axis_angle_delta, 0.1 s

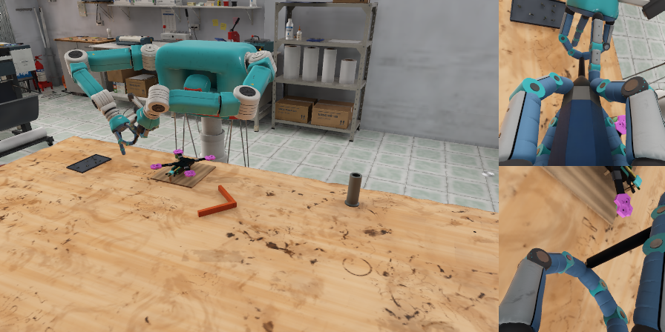R 419 -131 95, 12 66 -74, 99 -17 0, 0, tips 0 -4 112, 88 0 115, 0 4 112, -88 0 115. L 461 -41 188, -32 -67 -67, -60 -41 69, 28, tips 0 21 122, 21 0 122, 0 -21 122, -20 0 122. Base. Camera 1450 790 635, -83 -34 -44, -38 93 0

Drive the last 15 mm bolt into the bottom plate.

right position: 0.0 0.0 0.1; thumb: 0.0 0.4 -0.3; index: 0.2 0.0 -0.3; middle: 0.0 -0.6 -0.5; ring: 0.0 0.0 0.0
left position: 0.0 0.0 0.1; gripper: 1.3; thumb: 0.0 -2.6 -1.7; index: -3.6 0.2 -2.8; middle: -0.2 3.6 -2.7; ring: 3.5 0.3 -2.6
base: 0.0 0.0 0.0
